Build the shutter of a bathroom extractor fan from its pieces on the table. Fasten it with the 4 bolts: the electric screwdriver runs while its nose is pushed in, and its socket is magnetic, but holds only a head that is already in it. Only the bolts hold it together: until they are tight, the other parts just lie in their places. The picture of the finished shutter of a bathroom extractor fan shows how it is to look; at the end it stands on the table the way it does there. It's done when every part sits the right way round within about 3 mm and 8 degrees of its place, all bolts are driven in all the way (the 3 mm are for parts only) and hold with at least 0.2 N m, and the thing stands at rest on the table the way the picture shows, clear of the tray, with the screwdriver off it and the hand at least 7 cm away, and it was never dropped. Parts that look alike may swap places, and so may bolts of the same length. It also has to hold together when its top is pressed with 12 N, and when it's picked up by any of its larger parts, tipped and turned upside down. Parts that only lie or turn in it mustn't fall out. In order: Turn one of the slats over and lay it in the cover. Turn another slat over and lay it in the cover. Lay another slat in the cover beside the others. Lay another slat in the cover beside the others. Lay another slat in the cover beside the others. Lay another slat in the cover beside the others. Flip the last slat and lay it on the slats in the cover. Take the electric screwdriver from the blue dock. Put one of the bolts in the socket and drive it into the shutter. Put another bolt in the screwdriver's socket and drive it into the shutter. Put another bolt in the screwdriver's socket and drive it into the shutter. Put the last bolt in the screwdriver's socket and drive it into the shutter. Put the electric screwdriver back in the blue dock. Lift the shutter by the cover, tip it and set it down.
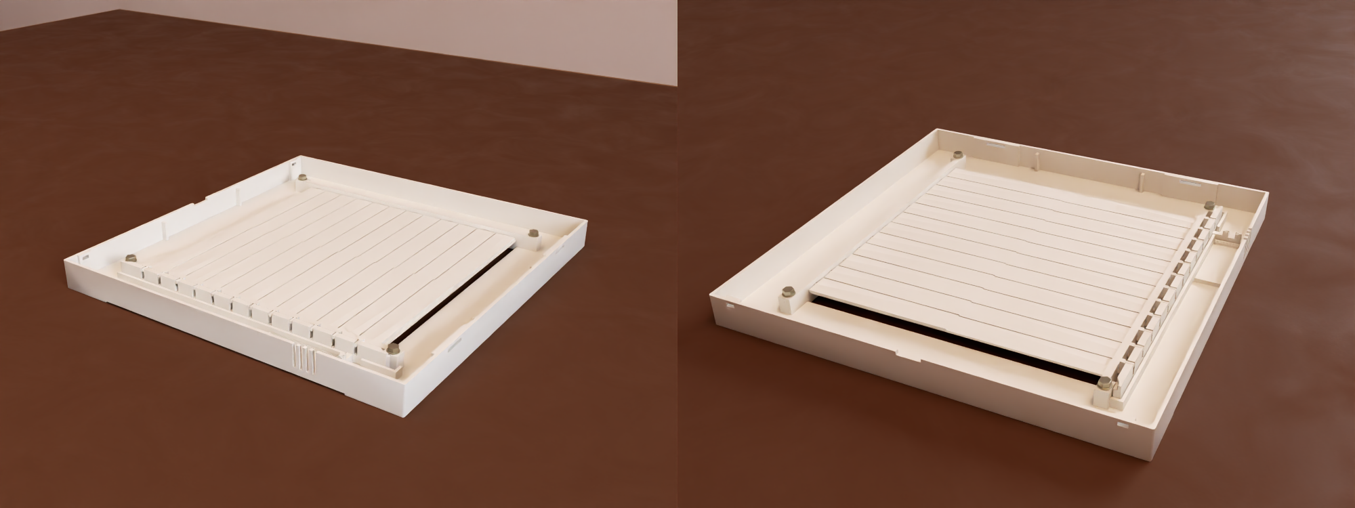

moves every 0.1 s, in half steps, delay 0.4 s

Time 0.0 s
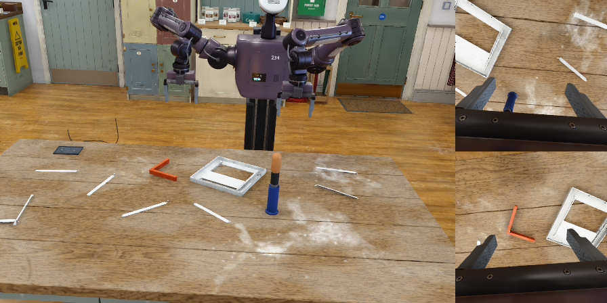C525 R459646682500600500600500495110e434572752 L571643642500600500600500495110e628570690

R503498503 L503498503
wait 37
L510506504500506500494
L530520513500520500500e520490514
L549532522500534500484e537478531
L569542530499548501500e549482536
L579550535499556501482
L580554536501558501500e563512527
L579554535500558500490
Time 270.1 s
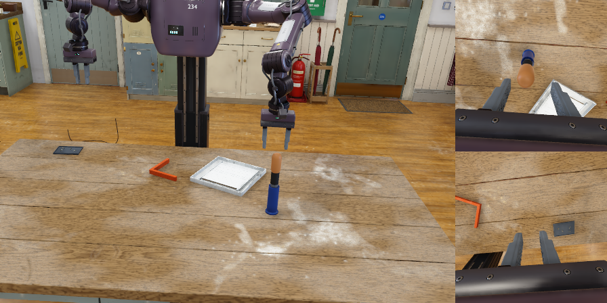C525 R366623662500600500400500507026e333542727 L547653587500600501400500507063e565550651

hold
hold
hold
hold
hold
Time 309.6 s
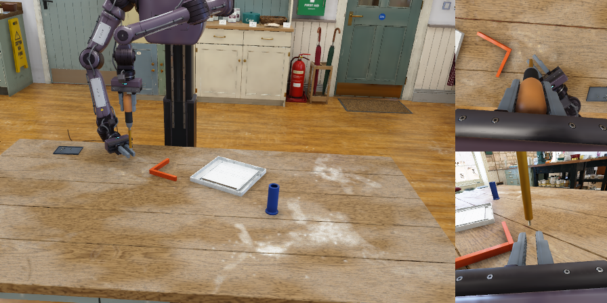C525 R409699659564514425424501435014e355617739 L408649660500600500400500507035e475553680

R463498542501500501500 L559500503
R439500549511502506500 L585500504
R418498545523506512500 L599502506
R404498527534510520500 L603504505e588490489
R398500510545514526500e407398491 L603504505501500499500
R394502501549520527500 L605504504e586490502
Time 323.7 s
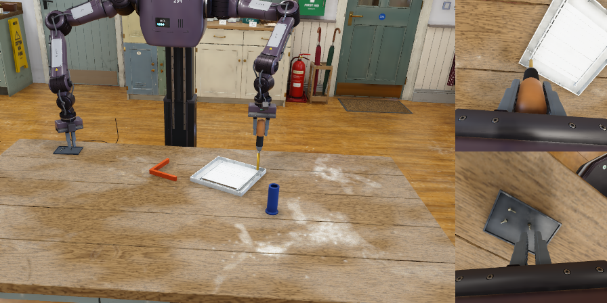C525 R331712706500600500582500557009e318581748 L542673663500600500400500507035e568558717

L501506504
L501508504
hold
hold
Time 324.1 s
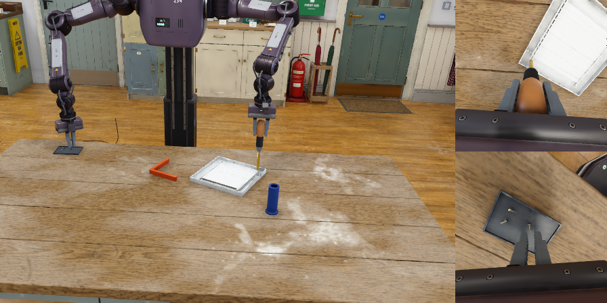C525 R331712706500600500582500557009e318581748 L542673663500600500400500507035e568559716

hold
hold
hold
hold
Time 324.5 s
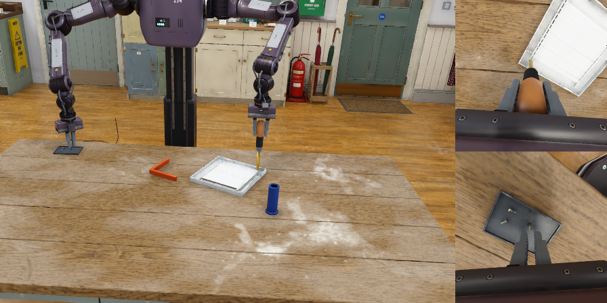C525 R331712706500600500582500557009e318581748 L542673663500600500400500507035e568559717

hold
Le507546521
hold
L504510504
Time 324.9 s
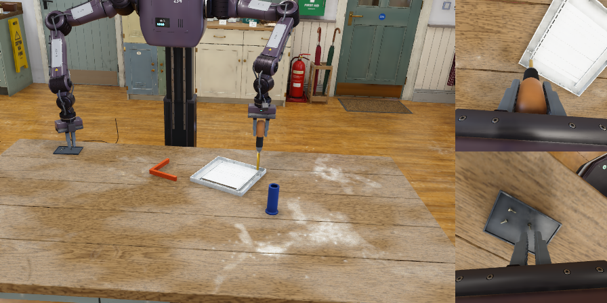C525 R331712706500600500582500557009e318581748 L542673663500600500400500507035e568559717

L503510503
hold
hold
hold
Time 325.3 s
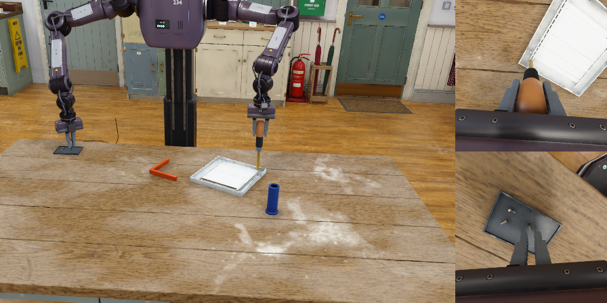C525 R331712706500600500582500557009e318582749 L542673663501600500400501507035e569564719

L501512504
hold
hold
hold
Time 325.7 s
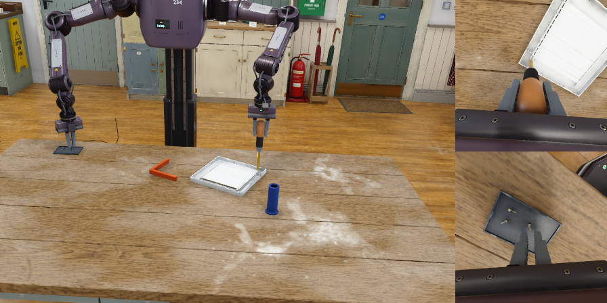C525 R331712706500600500582500557009e318581749 L542673663500600500400500507035e569564719

hold
L503510503
hold
hold
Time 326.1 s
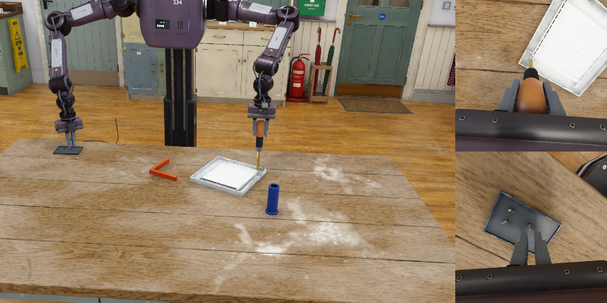C525 R331712706500600500582500557009e318581749 L542673663500600500400500507035e569564719

L501510504
hold
R501498501
hold
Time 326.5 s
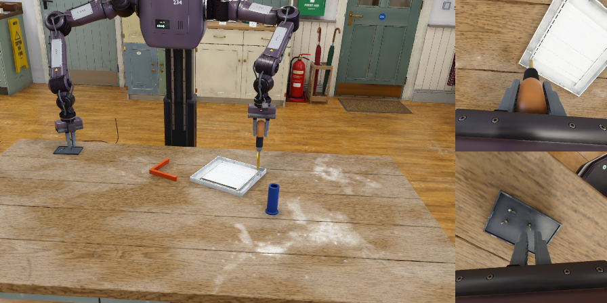C525 R331712706500600500582500557009e318581749 L542673663500600500400500507035e569564719

hold
hold
hold
hold
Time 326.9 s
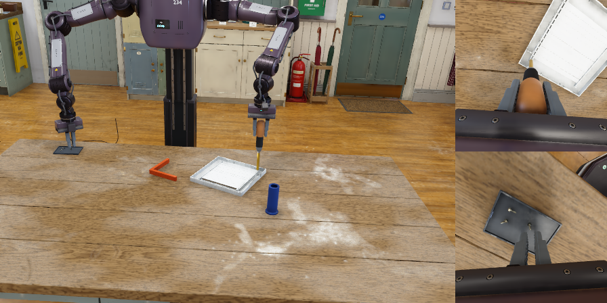C525 R331712706500600500582500557009e318581749 L542673663500600500400500507035e569564719

hold
hold
hold
hold
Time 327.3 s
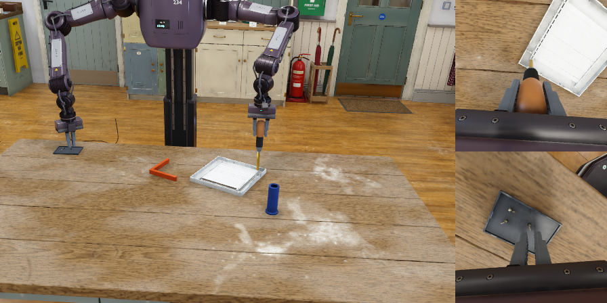C525 R331712706500600500582500557009e318581749 L542673663500600500400500507035e569564719

L501508504
hold
hold
L501510504
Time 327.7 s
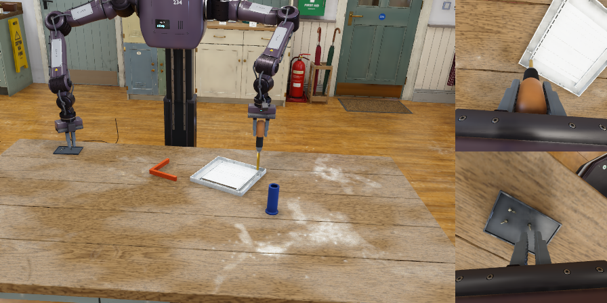C525 R331712706500600500582500557009e318581749 L542673663500600500400500507035e569564719

hold
hold
hold
hold
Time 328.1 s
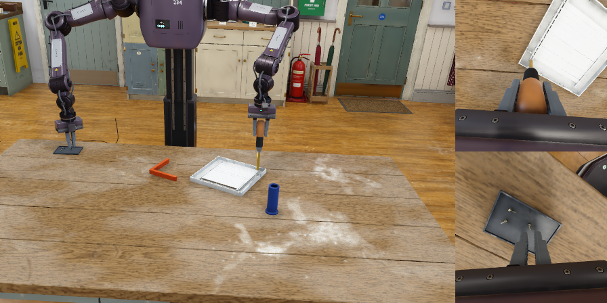C525 R331712706500600500582500557009e318581749 L542673663500600500400500507035e569564720

hold
hold
hold
hold
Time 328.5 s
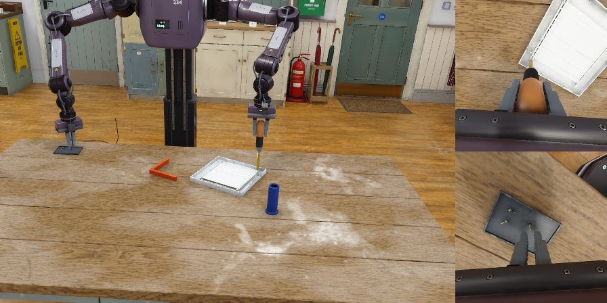C525 R331712706500600500582500557009e318581749 L542673663500600500400500507035e569564719

hold
Le504568533
hold
hold
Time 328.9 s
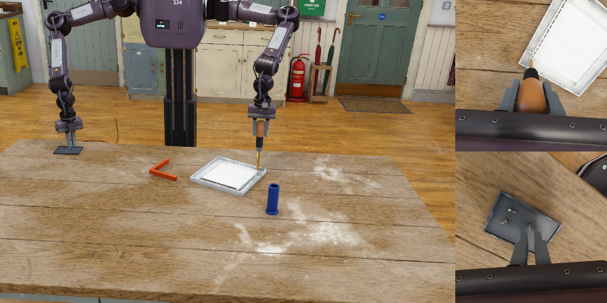C525 R331712706500600500582500557009e318581749 L542673663500600500400500507035e569564719

hold
hold
hold
L500512503
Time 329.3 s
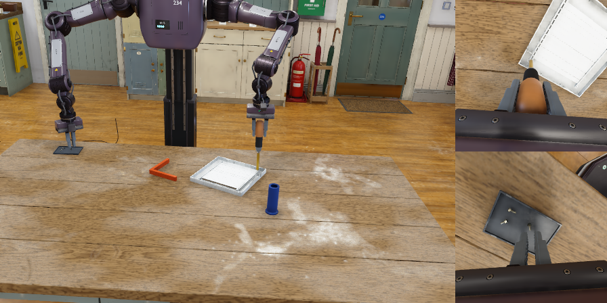C525 R331712706500600500582500557009e318582749 L541673663502600500400502508035e569570722

hold
hold
hold
hold
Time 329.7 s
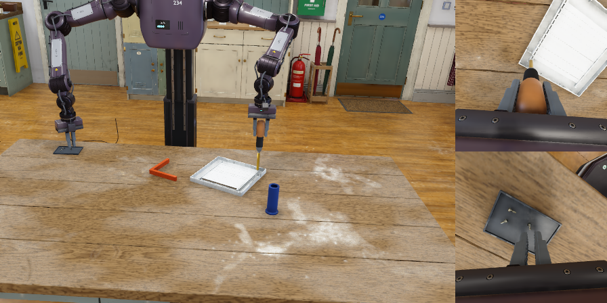C525 R331712706500600500582500557009e318582749 L542673663500600500400500507035e570572724

hold
hold
Le497512503
hold
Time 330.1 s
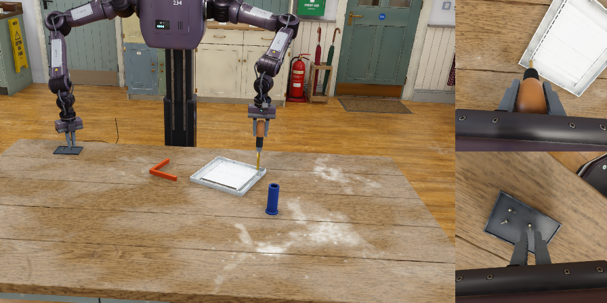C525 R331712706500600500582500557009e318582749 L542673663500600500400500507035e569572724

hold
hold
hold
hold
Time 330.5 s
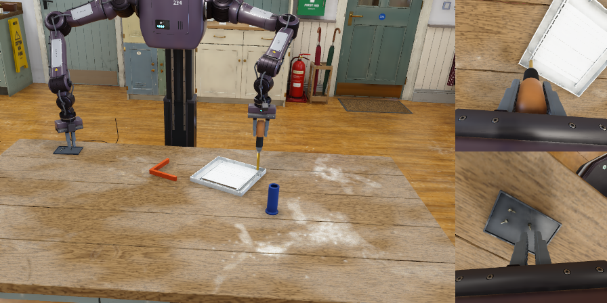C525 R331712706500600500582500557009e318581749 L542673663500600500400500507035e569573724

hold
L501510504
hold
hold
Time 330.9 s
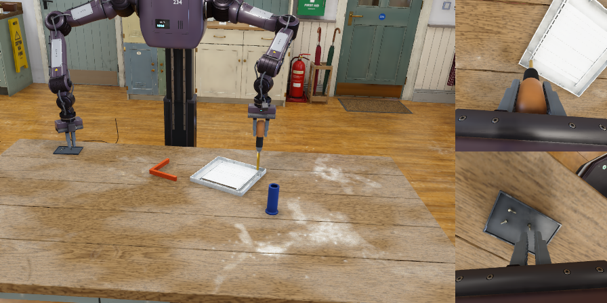C525 R331712706500600500582500557009e318581749 L542673663500600500400500507035e569573724

hold
hold
hold
hold
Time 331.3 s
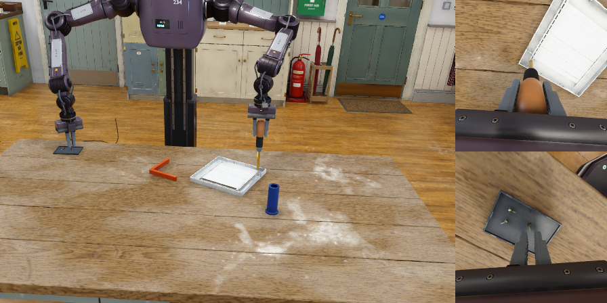C525 R331712706500600500582500557009e318581749 L542673663500600500400500507035e569573724

hold
hold
hold
L501512504
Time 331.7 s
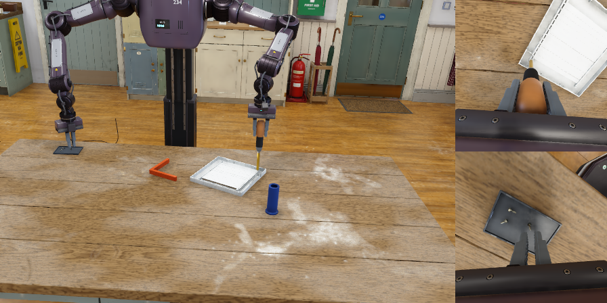C525 R331712706500600500582500557009e318581749 L542673663500600500400500507035e569573724

hold
hold
hold
hold
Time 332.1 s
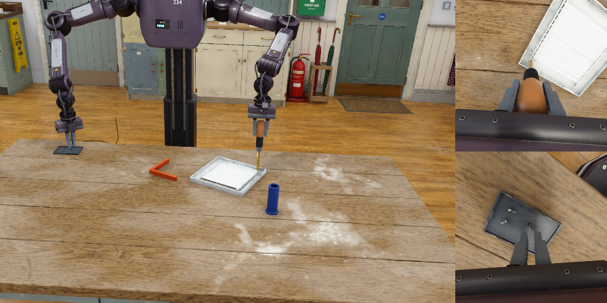C525 R331712706500600500582500557009e318581749 L542673663500600500400500507035e569573724

hold
hold
Le499518507
hold
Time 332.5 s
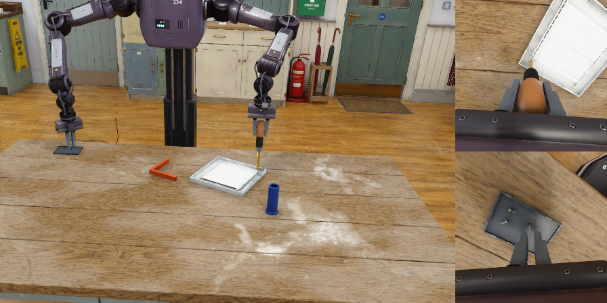C525 R331712706500600500582500557009e318581749 L542673663500600500400500507035e569573724

hold
hold
hold
hold
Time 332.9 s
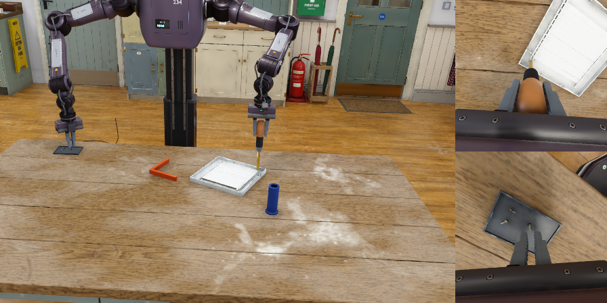C525 R331712706500600500582500557009e318581749 L542673663500600500400500507035e569575725

hold
hold
hold
hold
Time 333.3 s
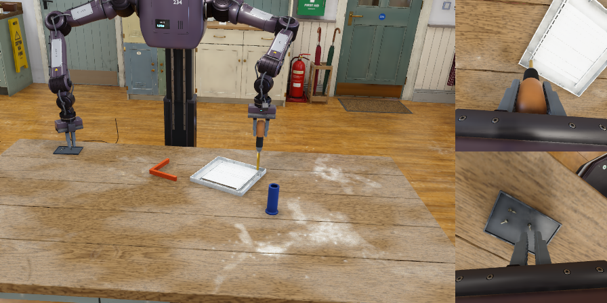C525 R331712706500600500582500557009e318581749 L542673663500600500400500507035e569575725

hold
hold
hold
hold
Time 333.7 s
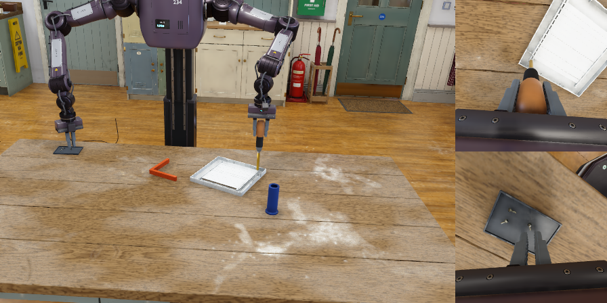C525 R331712706500600500582500557009e318581749 L542673663500600500400500507035e569575725

hold
hold
hold
L501510504
